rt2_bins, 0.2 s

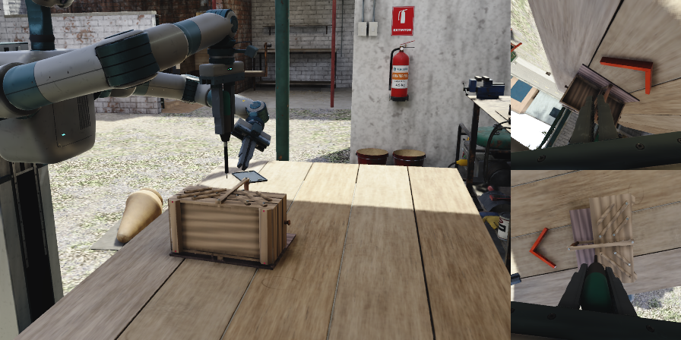R 574 -20 1079, 1 1 -100, -34 -94 -1, 32. L 541 275 903, 0 -86 -51, 78 32 -54, 7. Base. Camera 962 -1292 1329, -23 94 -26, 97 23 -2

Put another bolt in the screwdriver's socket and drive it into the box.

0 129 122 123 128 129 128 210 120 166 118 168 164 167 238 128 128 128
